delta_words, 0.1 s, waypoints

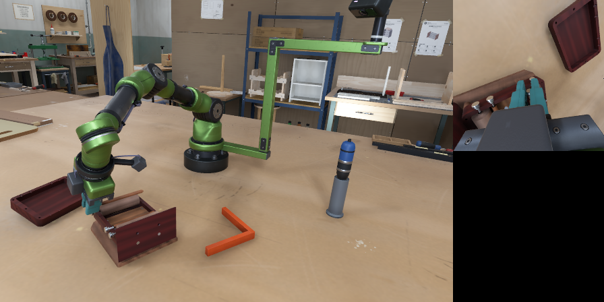R -287 361 586, -31 88 36, -59 -48 66, 11. Camera 450, 2 35 94, 100 -5 0

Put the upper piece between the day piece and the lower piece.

R down 16 tipnear 2 ccw 1 tipleft 2 close 4
